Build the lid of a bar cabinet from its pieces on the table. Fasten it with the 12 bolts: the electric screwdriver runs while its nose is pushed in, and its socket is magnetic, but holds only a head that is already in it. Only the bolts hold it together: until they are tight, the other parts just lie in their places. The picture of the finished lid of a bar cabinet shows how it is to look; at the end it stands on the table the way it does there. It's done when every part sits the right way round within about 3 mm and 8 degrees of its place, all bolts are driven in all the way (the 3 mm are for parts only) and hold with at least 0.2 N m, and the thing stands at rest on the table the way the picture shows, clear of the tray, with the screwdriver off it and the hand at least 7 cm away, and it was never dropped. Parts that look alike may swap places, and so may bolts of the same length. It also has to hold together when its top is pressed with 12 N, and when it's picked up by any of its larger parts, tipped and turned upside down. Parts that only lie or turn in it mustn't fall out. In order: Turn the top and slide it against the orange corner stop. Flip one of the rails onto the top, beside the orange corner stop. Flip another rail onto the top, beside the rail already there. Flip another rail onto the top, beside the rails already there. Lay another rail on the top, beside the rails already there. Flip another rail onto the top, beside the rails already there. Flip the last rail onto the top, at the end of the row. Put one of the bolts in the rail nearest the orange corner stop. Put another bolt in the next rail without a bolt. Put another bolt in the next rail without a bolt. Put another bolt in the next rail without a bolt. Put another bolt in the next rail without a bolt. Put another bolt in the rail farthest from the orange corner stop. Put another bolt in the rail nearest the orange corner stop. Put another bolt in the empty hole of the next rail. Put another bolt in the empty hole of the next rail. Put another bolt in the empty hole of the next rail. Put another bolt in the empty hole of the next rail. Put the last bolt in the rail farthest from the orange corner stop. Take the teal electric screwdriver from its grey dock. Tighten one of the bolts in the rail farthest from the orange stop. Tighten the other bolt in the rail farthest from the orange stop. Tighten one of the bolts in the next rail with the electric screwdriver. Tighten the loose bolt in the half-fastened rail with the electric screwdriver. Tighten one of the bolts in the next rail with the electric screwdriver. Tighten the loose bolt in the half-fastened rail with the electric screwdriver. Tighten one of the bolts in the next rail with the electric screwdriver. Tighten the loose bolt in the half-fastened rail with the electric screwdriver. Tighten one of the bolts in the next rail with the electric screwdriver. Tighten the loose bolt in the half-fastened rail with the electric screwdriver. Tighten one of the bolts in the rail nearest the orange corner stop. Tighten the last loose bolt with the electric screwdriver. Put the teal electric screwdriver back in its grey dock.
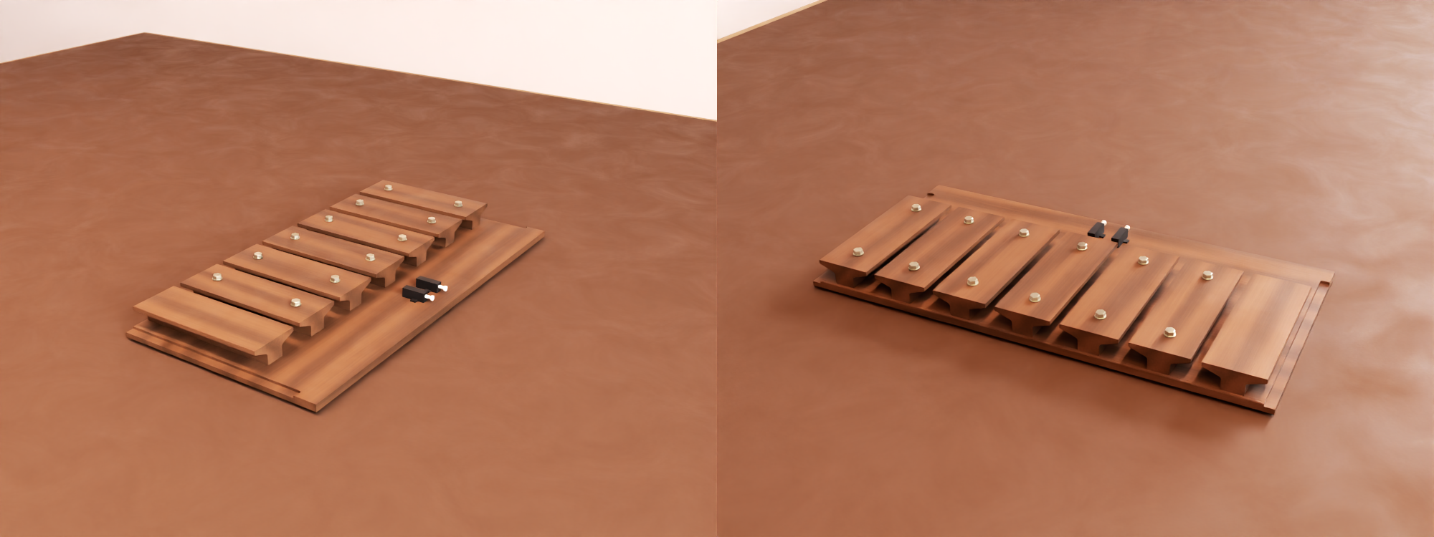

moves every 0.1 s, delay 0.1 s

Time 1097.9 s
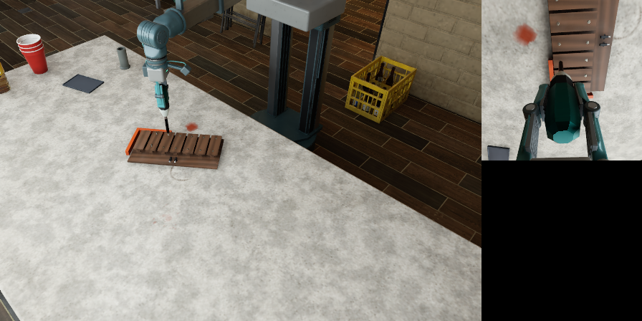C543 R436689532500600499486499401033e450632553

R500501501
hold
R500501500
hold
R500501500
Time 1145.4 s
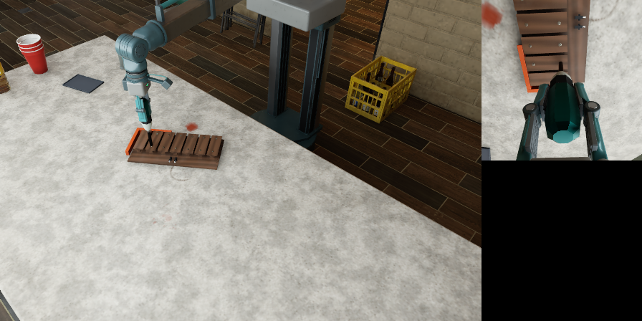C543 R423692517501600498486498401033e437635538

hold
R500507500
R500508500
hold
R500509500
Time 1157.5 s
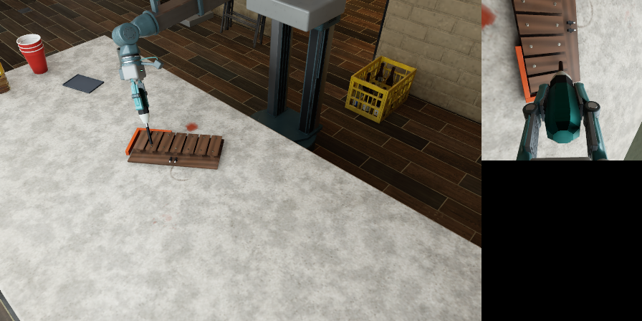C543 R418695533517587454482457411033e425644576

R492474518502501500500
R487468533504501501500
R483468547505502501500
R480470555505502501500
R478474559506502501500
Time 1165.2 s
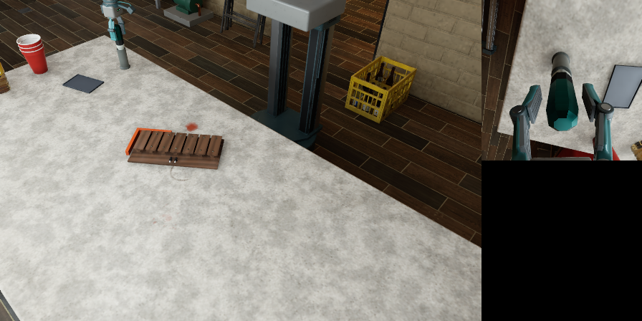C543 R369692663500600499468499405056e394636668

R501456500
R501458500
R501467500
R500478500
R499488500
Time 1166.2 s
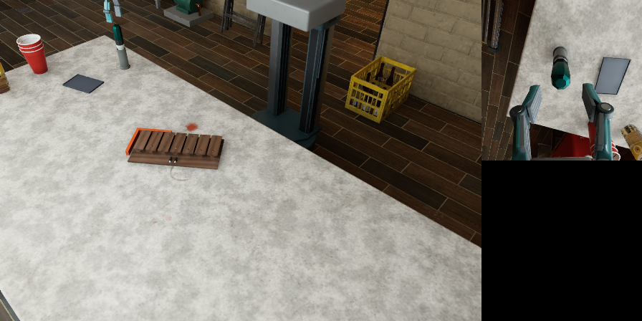C543 R369673663500600499468499405056e394619668

hold
hold
hold
hold
hold
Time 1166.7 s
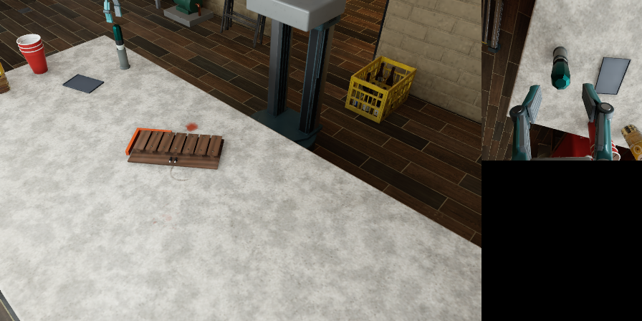C543 R369673663500600499468499405056e394619668

done
